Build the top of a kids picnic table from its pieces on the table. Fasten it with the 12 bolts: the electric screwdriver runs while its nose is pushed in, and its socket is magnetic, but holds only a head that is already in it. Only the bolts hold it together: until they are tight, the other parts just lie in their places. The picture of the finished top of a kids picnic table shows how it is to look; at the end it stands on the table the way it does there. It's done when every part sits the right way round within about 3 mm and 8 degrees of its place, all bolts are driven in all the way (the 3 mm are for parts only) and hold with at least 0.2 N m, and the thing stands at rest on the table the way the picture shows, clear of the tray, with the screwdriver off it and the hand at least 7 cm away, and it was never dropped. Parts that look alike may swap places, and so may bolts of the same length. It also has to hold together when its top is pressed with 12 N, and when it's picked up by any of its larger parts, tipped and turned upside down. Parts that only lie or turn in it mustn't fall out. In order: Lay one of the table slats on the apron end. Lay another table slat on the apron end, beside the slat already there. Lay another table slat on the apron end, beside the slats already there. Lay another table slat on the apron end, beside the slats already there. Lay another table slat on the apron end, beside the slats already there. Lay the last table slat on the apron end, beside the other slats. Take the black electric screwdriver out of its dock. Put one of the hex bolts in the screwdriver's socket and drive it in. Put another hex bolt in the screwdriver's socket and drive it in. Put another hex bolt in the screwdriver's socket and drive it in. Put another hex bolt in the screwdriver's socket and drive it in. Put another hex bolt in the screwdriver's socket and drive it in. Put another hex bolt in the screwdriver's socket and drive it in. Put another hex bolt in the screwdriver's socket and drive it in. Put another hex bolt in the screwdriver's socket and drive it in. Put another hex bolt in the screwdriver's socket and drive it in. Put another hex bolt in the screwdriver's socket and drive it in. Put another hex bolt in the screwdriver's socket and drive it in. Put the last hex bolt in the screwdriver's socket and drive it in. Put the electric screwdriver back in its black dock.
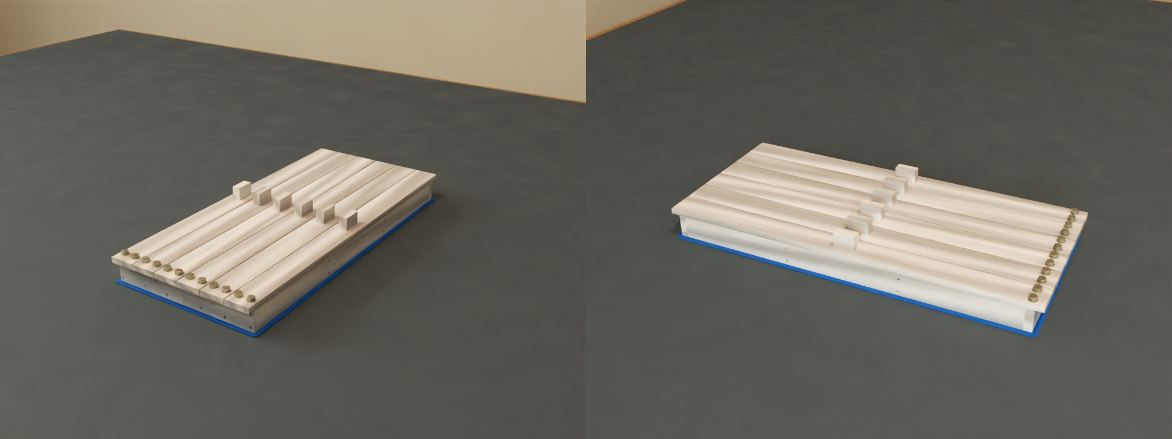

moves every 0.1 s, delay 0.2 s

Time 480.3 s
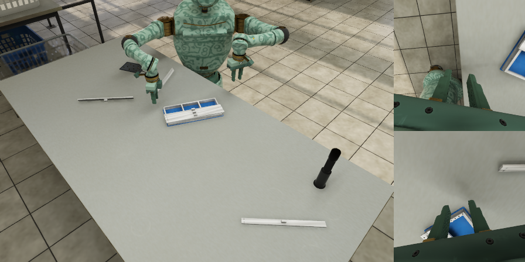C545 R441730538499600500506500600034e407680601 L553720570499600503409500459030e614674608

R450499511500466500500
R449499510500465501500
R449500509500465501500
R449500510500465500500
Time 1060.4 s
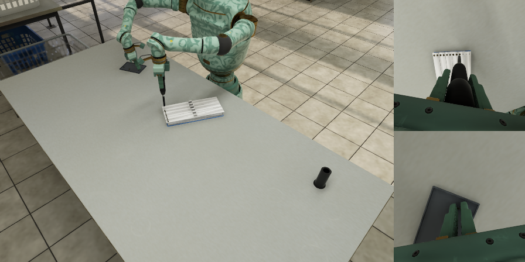C545 R405742637523597503527497404008e406657700 L456698528503600499502501600034e527651539

R497499498489468516500
R498499497488470515500
R499499497487471513500
R499499497486473510500
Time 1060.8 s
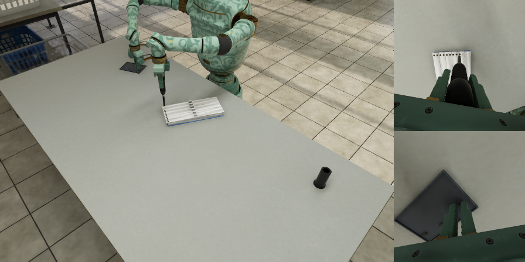C545 R403741636495600492572498431008e407654706 L456698528503600499502501600034e527651539

R500500497488477508500
R501501498491483506500
R501501499494489503500
R500501500496495501500
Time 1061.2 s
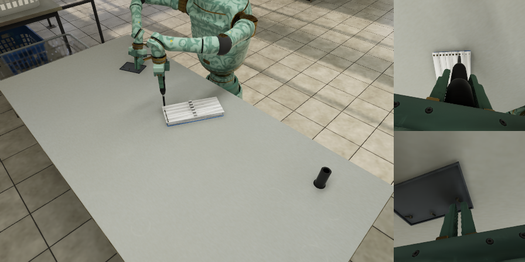C545 R403741635489596473591499458008e408656714 L456698528503600499502501600034e527651539

hold
R500499501500500500500
hold
hold
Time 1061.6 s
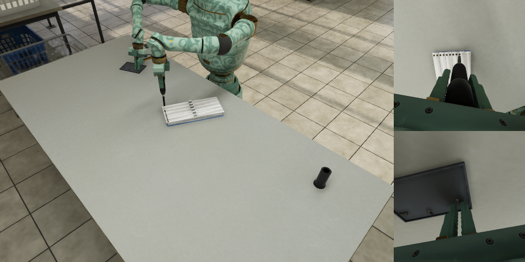C545 R403742635489594468593499465008e409657718 L456698528503600499502501600034e527651539

hold
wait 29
R501500500500497500500
R502501499500489500500
R503502499500485500500
